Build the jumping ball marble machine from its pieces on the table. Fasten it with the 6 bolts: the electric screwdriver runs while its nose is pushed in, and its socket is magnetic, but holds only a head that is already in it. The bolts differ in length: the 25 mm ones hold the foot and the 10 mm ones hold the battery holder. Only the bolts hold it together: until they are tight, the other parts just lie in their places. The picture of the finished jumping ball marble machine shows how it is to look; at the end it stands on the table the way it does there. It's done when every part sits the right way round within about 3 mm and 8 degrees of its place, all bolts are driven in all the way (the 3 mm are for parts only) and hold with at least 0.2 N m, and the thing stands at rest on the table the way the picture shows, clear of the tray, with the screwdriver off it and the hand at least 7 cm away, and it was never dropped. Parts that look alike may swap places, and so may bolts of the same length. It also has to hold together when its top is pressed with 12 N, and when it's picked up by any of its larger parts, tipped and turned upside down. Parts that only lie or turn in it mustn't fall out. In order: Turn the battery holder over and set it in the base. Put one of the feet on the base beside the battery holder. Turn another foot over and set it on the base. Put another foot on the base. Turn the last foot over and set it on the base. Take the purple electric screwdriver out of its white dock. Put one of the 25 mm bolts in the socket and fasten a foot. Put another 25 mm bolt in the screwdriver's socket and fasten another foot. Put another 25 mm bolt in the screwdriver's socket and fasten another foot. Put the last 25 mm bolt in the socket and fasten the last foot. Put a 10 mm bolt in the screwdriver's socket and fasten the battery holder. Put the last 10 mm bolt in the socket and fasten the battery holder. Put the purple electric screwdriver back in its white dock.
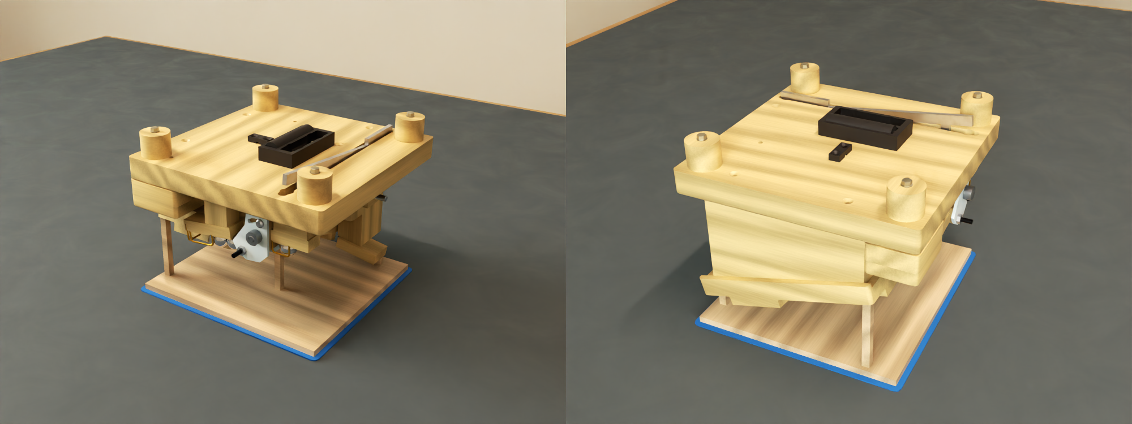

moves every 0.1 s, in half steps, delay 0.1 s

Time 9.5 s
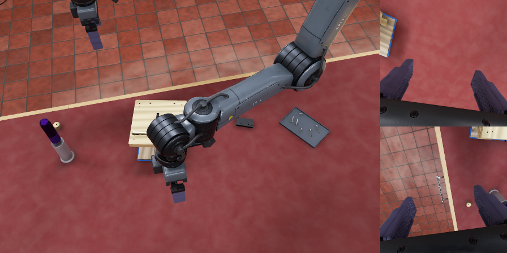C557 R420692458501600500520500402094e500640501 L480710343499600500520500402094e556662395

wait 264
B501499503
B504495510
B507491521
B511487532
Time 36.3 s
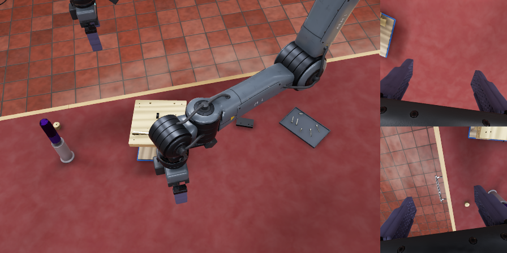C557 R419692455501600501523500403094e497640501 L482710342499600500523500403094e556662396

B515483541
B519479550
B521475557
B524473564
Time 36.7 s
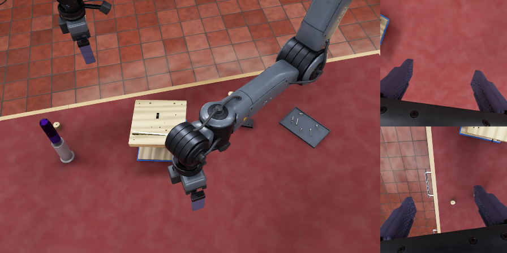C557 R413692439501600501537500407094e484640496 L493710337499600500537500407094e558662401

B526471570
B528470574
B529468577
B530468578
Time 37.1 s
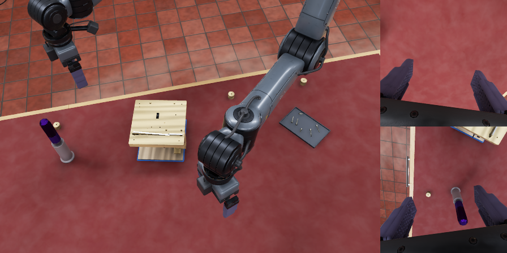C557 R410692413501600501557500418094e466640485 L510710332499600499557500418094e560662409

B530468579
B529469577
B528470574
B526471570
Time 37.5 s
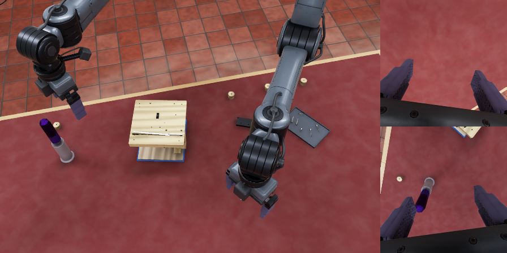C557 R413692383500600501577501436094e450640469 L531710331499600499576500435094e559662417

B524473564
B521476558
B519479550
B515483542
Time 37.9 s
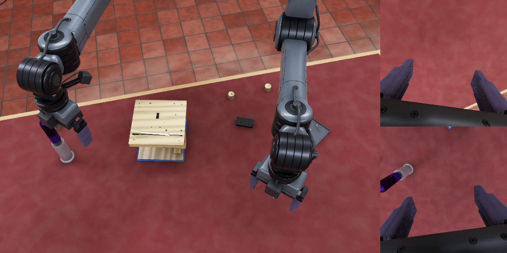C557 R419692367500600501585500448094e441640454 L544710333499600499585500448094e557662424

B511487532
B508491522
B504495511
hold
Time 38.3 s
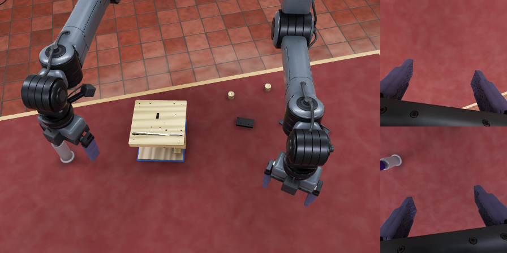C557 R422692359500600501589500454094e438640448 L549710334499600499589500454094e556662426

hold
hold
hold
hold
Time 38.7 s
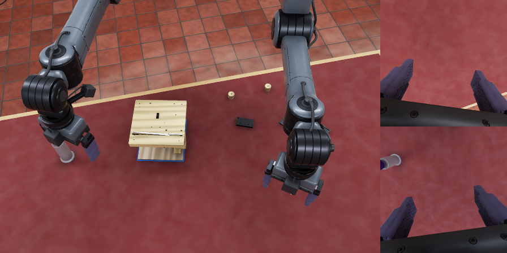C557 R422692359500600501589500454094e438640449 L549710335499600499589500454094e556662426

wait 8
R499498498
R498490492497496503500
R496478482492488507500
R495464470487480513500
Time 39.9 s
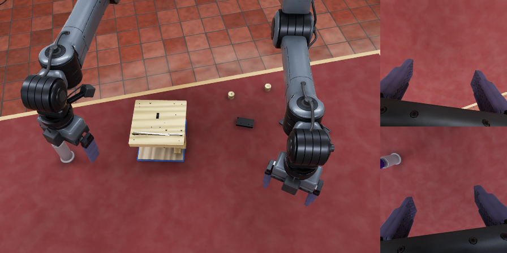C557 R422689357498600498591501458094e438640448 L549710335499600499589500454094e556662426

R495446459483472518500
R500430449480462523500
R509418444478456528500
R519406443474448531500e477486493
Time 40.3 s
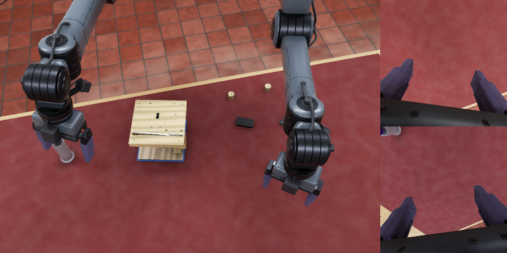C557 R422677349485598484597511479094e435638447 L549710335499600499589500454094e556662426

R535398445474440536500
R546394449474432542500
R543408459471430547500e451488503
R513442475472440543500
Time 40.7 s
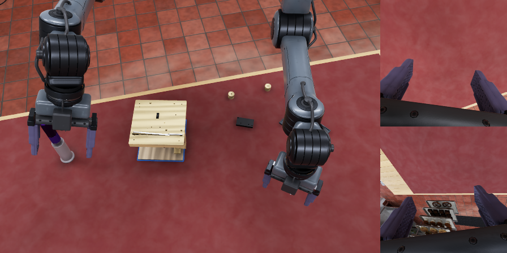C557 R431653337471582450586545524094e427635447 L550710335500600499589500454094e556662426

R486480490478450535500
R482504502481454527500e411488542
R482520514485458518500e408482547
R478534528490462508500e410480553
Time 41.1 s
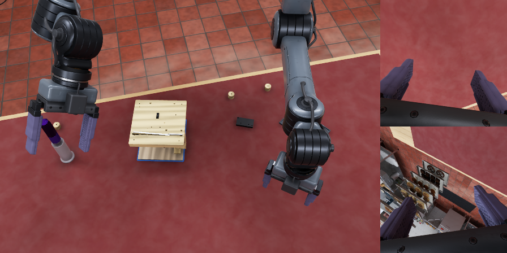C557 R428652337476567430561567543094e408632455 L549710335499600499589500454094e556662426

R478550543496464499500e414478558
R479560559503466495500e417472561
R477570579510468492500e421466566
R477576596517470488500e426464570
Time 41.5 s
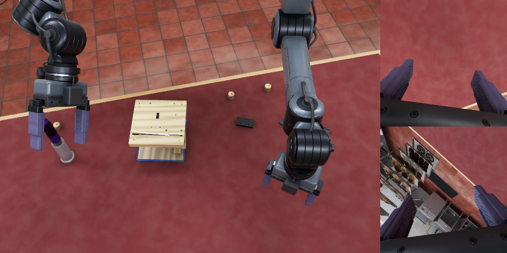C557 R424663348493567426550567555094e390626469 L549710335499600499589500454094e556662426

R475578611522474484500e435462572
R475576624525478481500e441460572
R476572632529482480500e448460572
R480564637531486479500e457460569
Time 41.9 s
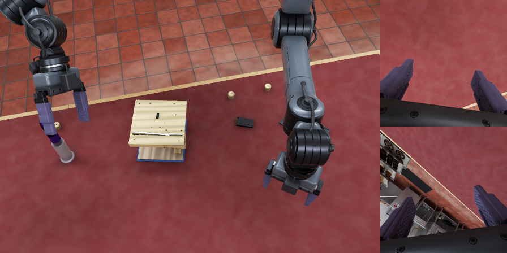C557 R418682377517579441544547576094e377618485 L549710335499600499589500454094e556662426

R481552636531488477500e465462566
R484542631531492477500e470464562
R487532622529496478500e478468556
R489522609527498481500
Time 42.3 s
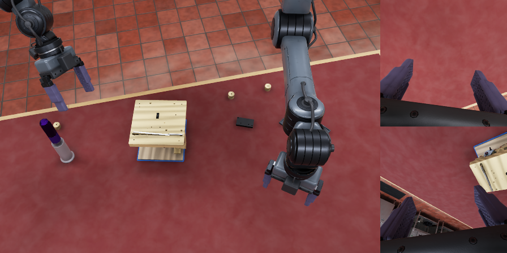C557 R416690403532586459544525586094e370610499 L549710335499600499589500454094e556662426

R494516597524500484500e486474542
R496512579518502486500
R496506560515502489500
R498504540510500492500e497486516
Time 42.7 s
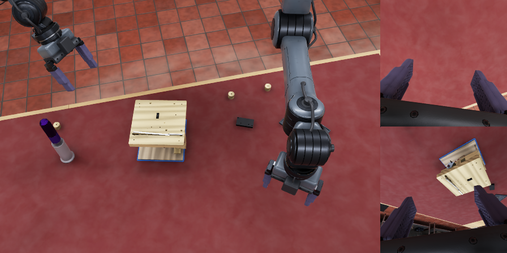C557 R414693422542587473546506589094e368606507 L549710335499600499589500454094e556662426

R500500521504500494500
R500500506
R500502500502500499500
hold
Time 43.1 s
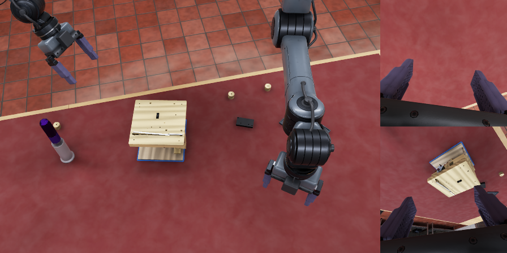C557 R414694426545586476546501589094e368605508 L549710335499600499589500454094e556661426

hold
hold
hold
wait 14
L499496496
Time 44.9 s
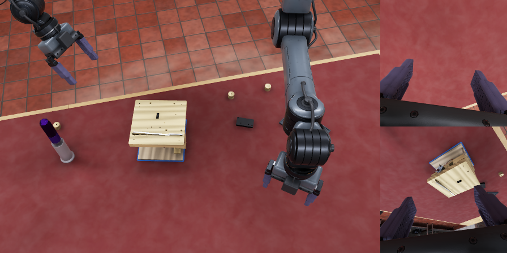C557 R414694426545586476546501589094e368605508 L549710335499600499589500454094e556661426

L494488489495504497500
L489480480492506494500
L483470474489508491500
L476460466484510489500
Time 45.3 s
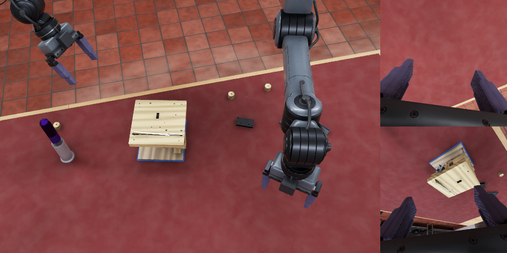C557 R414694426545586476546501589094e368605508 L547706331503600493587494451094e558661424

L471452461481514487500
L462446460479518486500
L453442460477520487500e517492474
L445440465474522485500
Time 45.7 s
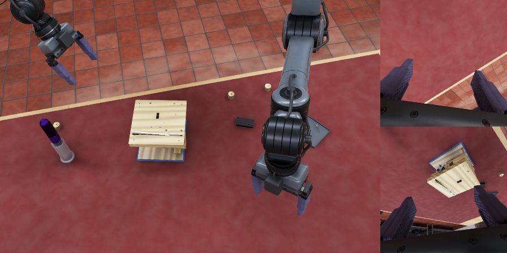C557 R414694426545586476546501589094e368605508 L538694322512596476578476443094e563659419

L437440474472526484500
L430444485472530484500e531482471
L426454499472532486500
L425466514474534485500e534478470
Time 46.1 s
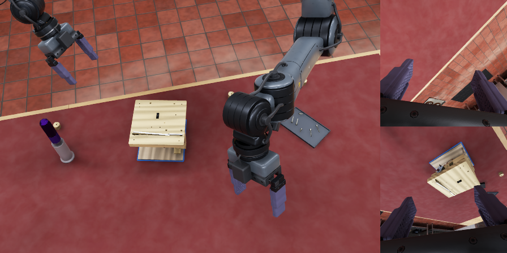C557 R414694426545586476546501589094e368605508 L521681320515585450558452434094e571655412

R501500502 L426480532476536485500
L435496546480538485500e541472470
L445514562487540485500
L455530574491540486500e537470473
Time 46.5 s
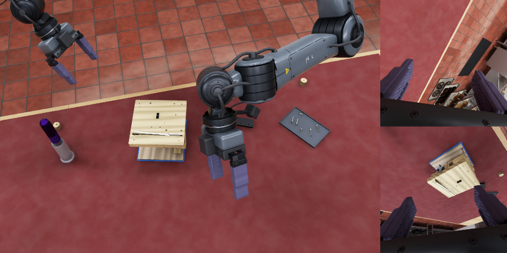C557 R414694426545586476546501589094e368605508 L508680329509577436534438430094e580649405

L465544585498540488500e535466472
L468554590506540494500e531466473
L473564597514538498500e525468475
L478570602521536500500e519470475
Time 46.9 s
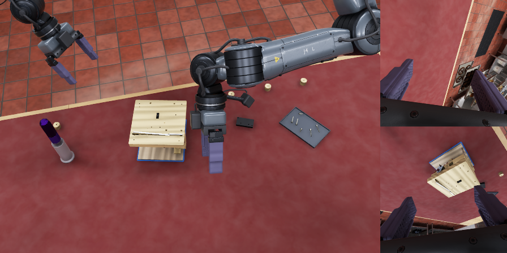C557 R414694426545586476546501589094e368605508 L501692350495578437508438422094e587641398

L484570606528532501500e515470474
L495570607532528502500e513468475
L512568608534526500500e513468477
L531564608535522497500e514468479
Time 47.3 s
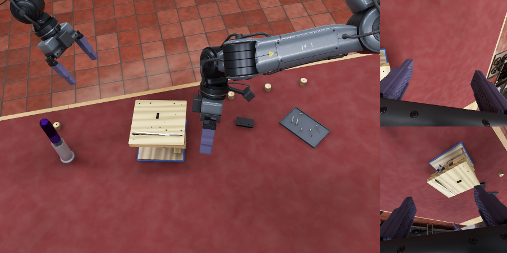C557 R414694426545586476546501589094e368605508 L501707373483589458490456411094e590634393

L545558605535516493500e513468481
L556552600537512490500e511468484
L564544593534508489500e512470486
L570536586532506489500e513474487
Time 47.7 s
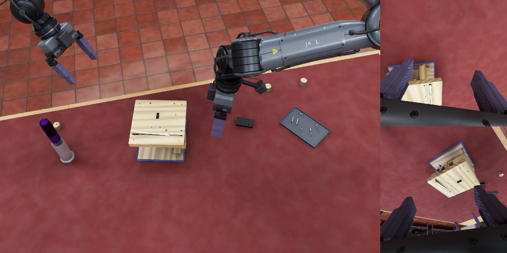C557 R414694426545586476546501589094e368605508 L513719396487598484478481404094e593627389

L570528580532504488500e513476489
L567520571527502487500e510478492
L560514560523500488500e508480493
L555510552520498489500e508484493
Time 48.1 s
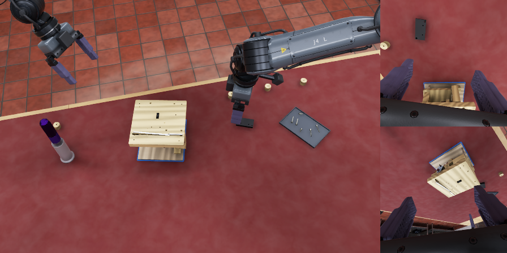C557 R414693426545586476546501589094e368605508 L528724412496600504476503403094e596622388

L547506541518498490500
L536504532515498493500e506490498
L524502522509500495500
L514500510505500496500
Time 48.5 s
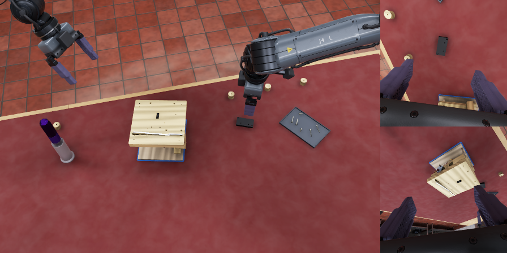C557 R414694426545586476546501589094e368605508 L537725419502599515478515404094e598620387

hold
L501500502
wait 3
R500502500 L500502500
R500512500 L500512500
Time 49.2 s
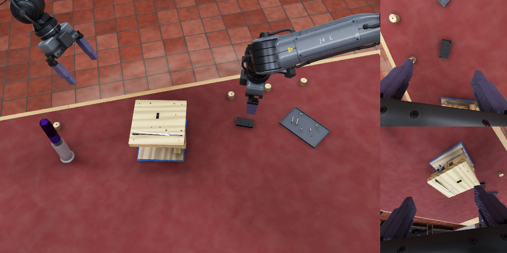C557 R414694426545586476546501589094e368605508 L538725420503599515478516404094e598620387

R500528500e500528500 L500528500e499526496
R500544500e499546503 L500542500e501544496
R501552502e497556503 L500552500e503556495
R499552498e496556501 L500554500e503558497
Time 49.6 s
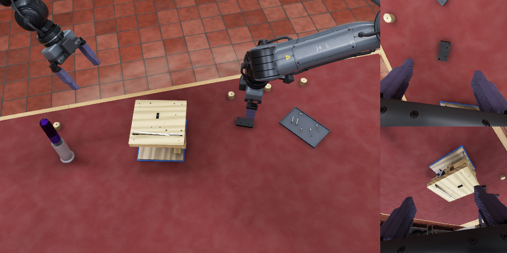C557 R414703426545586476546501589094e368614508 L538734420503599516478516404094e597628388

R500552500e496554501 L497552499e503558495
R500544500e494546502 L500544500e504552492
R500530500e492534501 L500530500e504538492
R500514500 L500514500
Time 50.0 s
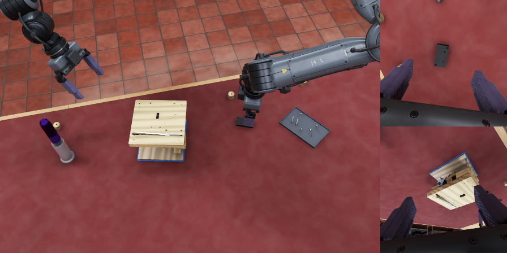C557 R414712426545586476546501589094e368623508 L538744420503599516478516404094e597638388

hold
hold
R500502500
hold
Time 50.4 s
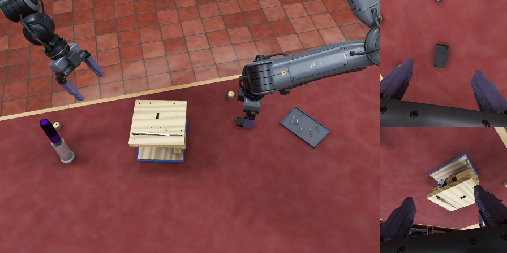C557 R414713426545586476546501589094e368624508 L538744420503599515478516404094e597638387

L500500500
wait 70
L500504500500500500486
L499514504
L497528509501500502461
L494540513
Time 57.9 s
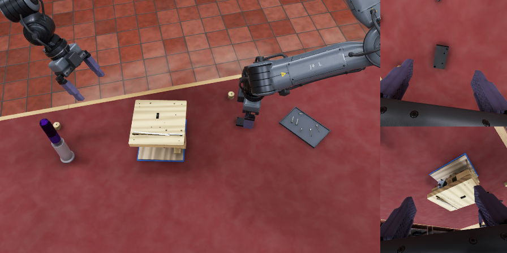C557 R414713426545586476546501589094e368624508 L537747420502599516478516404089e597640388

L494544513498500501460
L494538513498500501466
L497526509
L499512504
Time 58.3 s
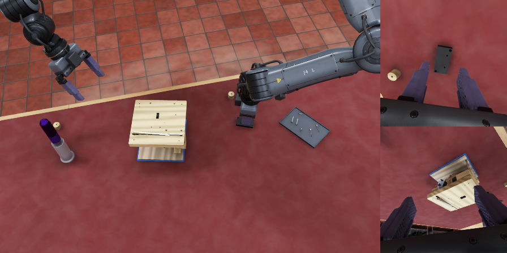C557 R414713426545586476546501589094e368624508 L536755423502599515478515404040e594645390

hold
hold
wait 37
L498506501
L499516503
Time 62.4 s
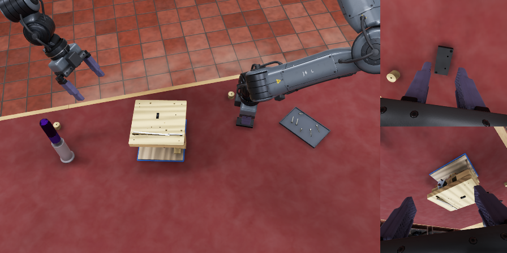C557 R414713426545586476546501589094e368624508 L536756423502599515478515404040e594645390

L499530504
L500540506500498500500
L498542507
L499538504
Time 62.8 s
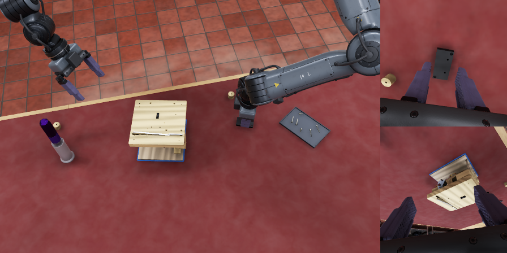C557 R414713426545586476546501589094e368624508 L536763424502599515479515404040e591649392

L501528502
L501518504
L501508502
hold
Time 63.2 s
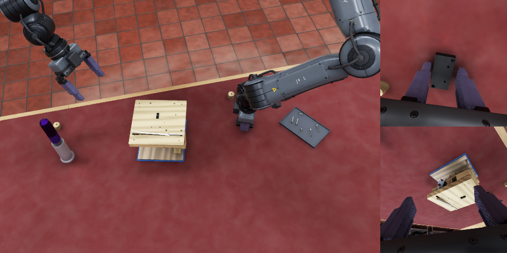C557 R414713426545586476546501589094e368624508 L536769425501599515479515403040e590651393

L500500500
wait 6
L500500500500500500460
hold
hold
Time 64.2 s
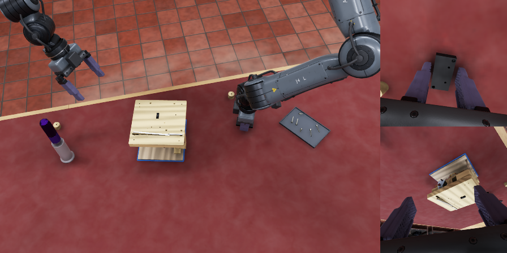C557 R414713426545586476546501589094e368624508 L536769425501599515479515403035e590651393

hold
hold
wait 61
L500496500
L501488502e499492492
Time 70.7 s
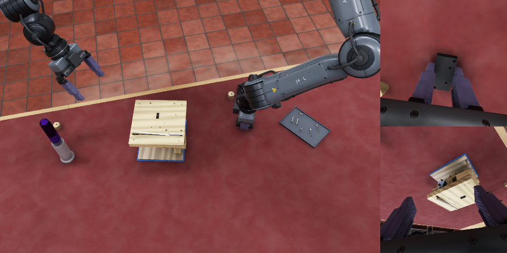C557 R414713426545586476546501589094e368624508 L536768425501599515479515403029e590651393

L498474501501500502500
L495456497501500504500
L489440497505498509500
L477428499509496516500
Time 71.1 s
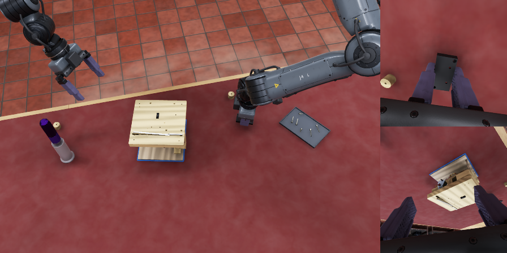C557 R414713426545586476546501589094e368624508 L534759425498599516479516404029e594646391

R503498497497498499500 L459424497515492527500
R511494494492494496497 L443422491519490534500
R523484488482486489507 L427422484521490539500
R534474483474478483505 L417426477522490541500
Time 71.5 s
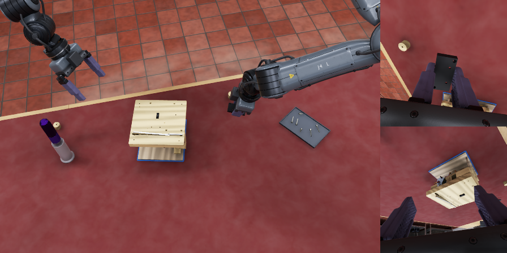C557 R417711425550583473541505591093e368624509 L522742423474592528480523405029e603637391

R545464477464472480500 L412426474522490541500e513474494
R552456473457470476505 L413424472522490541500
R555452469450470474500 L414424469524490541500
R558452471448472475506 L420426467523490539500
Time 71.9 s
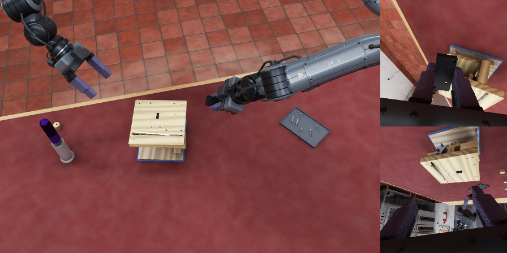C557 R427702419569563463523530593086e369626511 L503725417446574540479533408029e605633390

R558454471444476478500 L420424467523490539500
R555456469444480478497 L423424470524490541500
R554456472443484479500 L420420475524492541500
R554454472441486479500 L418418474524492541500
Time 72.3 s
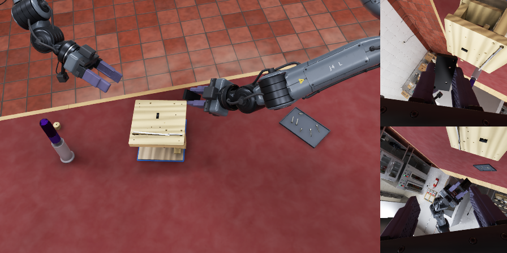C557 R440693413583533455516564576080e371632510 L486707410425547546473542414029e604635389

R551458475443490481500 L415420473523490539500
R543462478450494483500 L419422472523490539500e468530498
R533470485462498487500 L428430473523492537500
R520478489474500492503 L436438472519494534500
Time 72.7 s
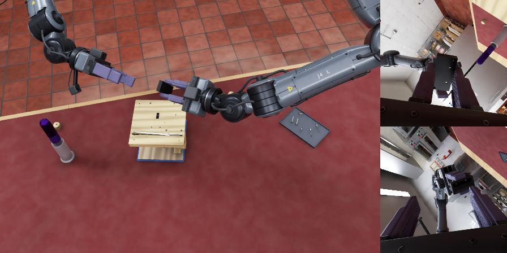C557 R449685408588505453521585548080e375639507 L469690404413515547465549420029e597641389

R509488495488500495500 L453454479514494525500
L468470487509496516500
L484484495507498508500
R500500500500500500503 L493494498
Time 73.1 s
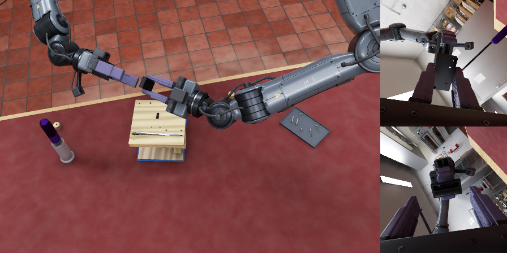C557 R450684407588501453523587544083e376640506 L461683401411498545460550423029e592646390

R500500500500500500494
hold
hold
R500500500500500500505
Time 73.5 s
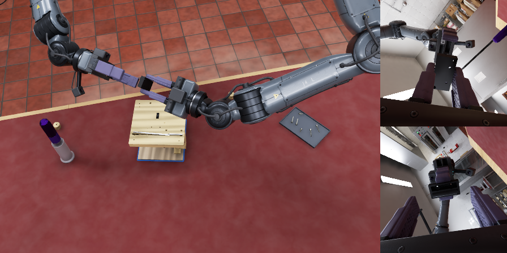C557 R450684407588501453523587543077e376640506 L461683401411498545461550423029e592646390

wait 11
R504502499
R512502498
R519500494
R526498489
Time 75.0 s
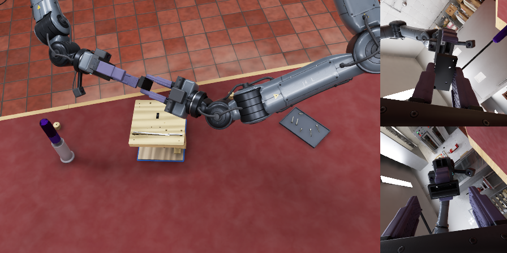C557 R452684407588501453523587543078e376641505 L461683401411499545461550423029e592646390

R531498486
R532498488e506506481
R528498489
R518498492
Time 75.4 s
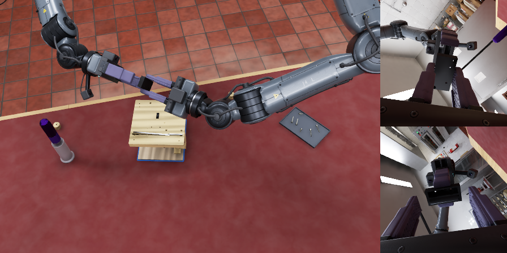C557 R458684404588500453523587543078e378643502 L461683401411499545461550423029e592646390

R513500496
R508500498
R504500499
hold
